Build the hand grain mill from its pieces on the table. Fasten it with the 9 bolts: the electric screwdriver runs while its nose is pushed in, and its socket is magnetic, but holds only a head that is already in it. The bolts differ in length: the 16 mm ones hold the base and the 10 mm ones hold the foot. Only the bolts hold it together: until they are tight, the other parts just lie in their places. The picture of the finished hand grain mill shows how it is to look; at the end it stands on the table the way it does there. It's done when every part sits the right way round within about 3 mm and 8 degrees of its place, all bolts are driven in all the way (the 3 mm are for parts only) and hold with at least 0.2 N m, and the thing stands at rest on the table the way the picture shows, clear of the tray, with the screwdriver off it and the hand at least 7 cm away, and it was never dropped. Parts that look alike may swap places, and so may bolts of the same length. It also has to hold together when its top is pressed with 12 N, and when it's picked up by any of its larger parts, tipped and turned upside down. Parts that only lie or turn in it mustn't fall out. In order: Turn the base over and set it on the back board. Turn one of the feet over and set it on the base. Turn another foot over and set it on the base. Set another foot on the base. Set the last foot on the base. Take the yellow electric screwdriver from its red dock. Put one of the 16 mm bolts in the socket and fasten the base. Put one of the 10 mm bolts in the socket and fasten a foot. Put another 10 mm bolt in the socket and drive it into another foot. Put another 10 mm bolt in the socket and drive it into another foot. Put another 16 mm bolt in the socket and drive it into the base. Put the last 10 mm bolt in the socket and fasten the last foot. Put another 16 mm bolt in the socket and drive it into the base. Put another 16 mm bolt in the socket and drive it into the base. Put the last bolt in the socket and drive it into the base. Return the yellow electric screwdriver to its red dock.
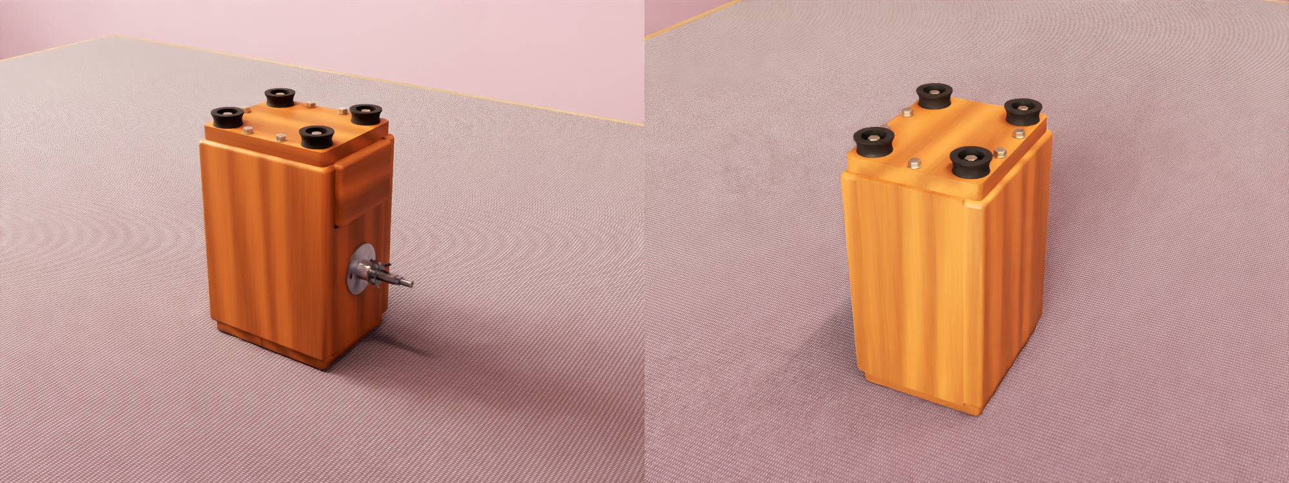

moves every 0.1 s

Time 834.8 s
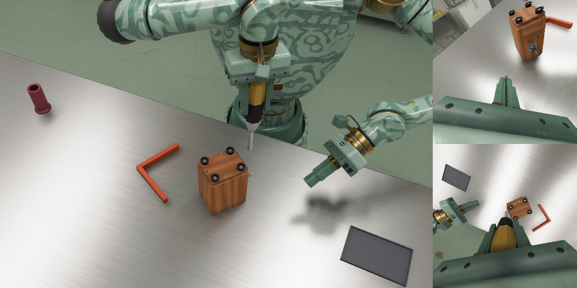C551 R521654398501599488403499477034e454622431 L552705389424553463491548587002e661667437

R517500515 L473492520507492517500e479569537
R515502514 L472491521508491520500e469575546
R511502510 L471489520509491521500e461568549
R506502506 L470488519510491521500e456557547
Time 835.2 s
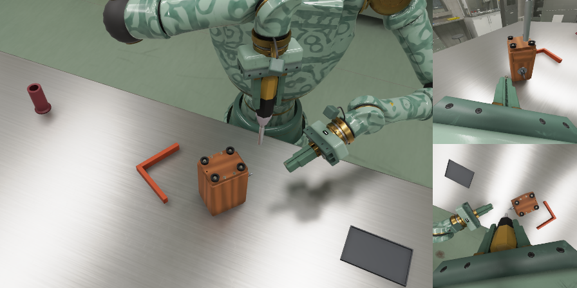C551 R526655403502599488403499477034e458621429 L540701398416536459470531590002e650695454

L470487518510493521500e454545544
L470487518510494520500e451538543
L473487514508496518500e454528538
L477490511507497515500e461519531
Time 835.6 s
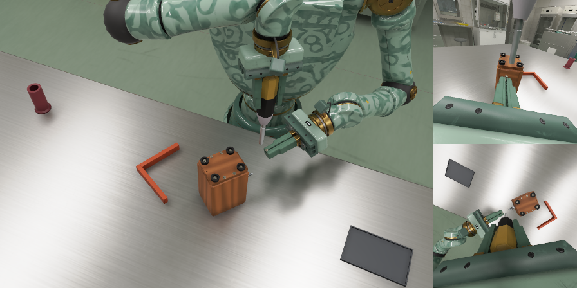C551 R527655403502599488403499477034e458621429 L530697404412521457458510590002e631711471

L484493507505498511500e472511521
L490495504503499506500
L496497502501500503500
hold
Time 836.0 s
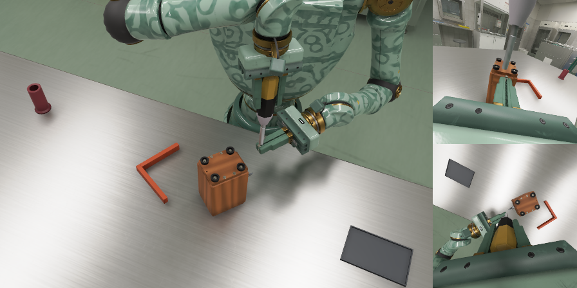C551 R527655403502599488403499477034e458622429 L525695406411513456456500590002e623714477

L500500501500500500500
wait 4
L500499501
hold
hold
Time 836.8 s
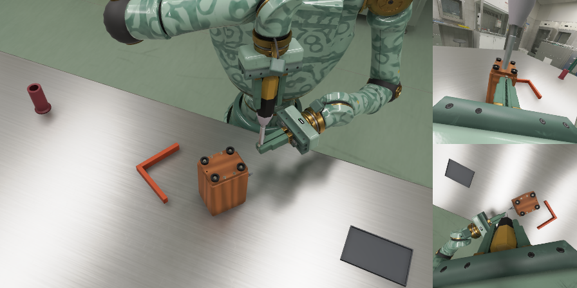C551 R527655403502599488403499477034e458622429 L525695406411513456456500590002e623714477

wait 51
R499499503
R499500505
R499503506
R499505506
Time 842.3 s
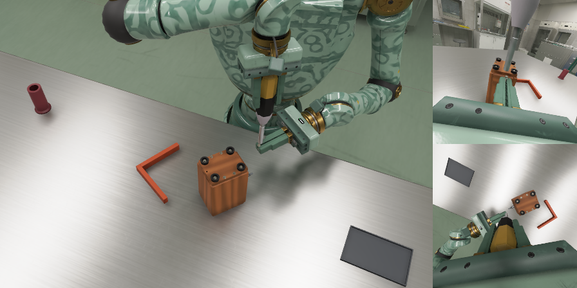C551 R526656404502599488403499477034e457622430 L525695406411513456456500590002e623714477

R499505503
R499503501
R500503501
R500503501
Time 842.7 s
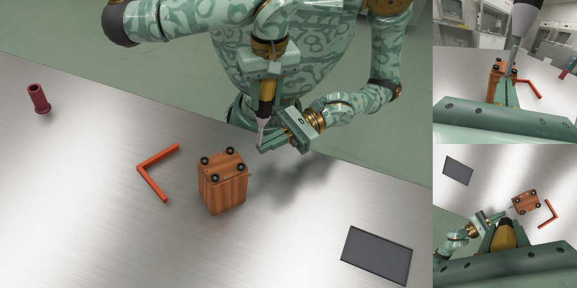C551 R526658405502599488403499477034e456623429 L525695406411514456456501590002e623714477

R500504501
R500505500 Le497501503
R500506501 L500498501499500502500
R500505501 L499497500498500504500e497501506
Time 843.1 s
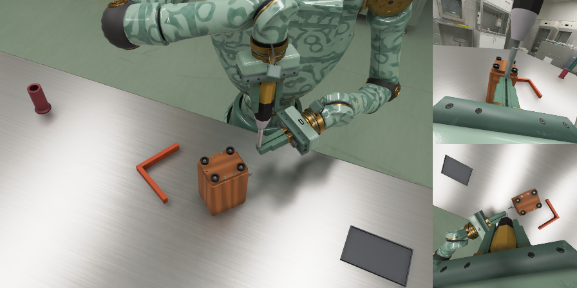C551 R526660405502599488403499477034e456625429 L525696406411514456456501590002e622714478

R501504501 L499496500497500506500
L499495500496500508500e501500505
L499496500496500507500
L499497500497500505500
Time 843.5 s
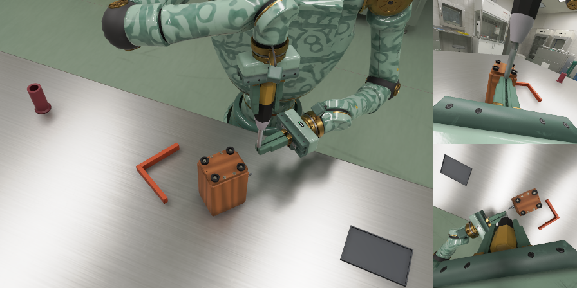C551 R526661405501599488403498477034e456625429 L525696406410505456456501590002e623714479

L500497500498500503500
R500501501
R500499501
R499498501
